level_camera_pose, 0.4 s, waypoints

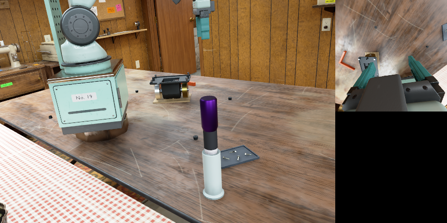R 121 112 1089, 0 100 0, 4 0 -100, 94. Camera 408, -4 35 94, 99 10 0
R530528522500600500504500400094

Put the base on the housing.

R529528524500600500508500400054
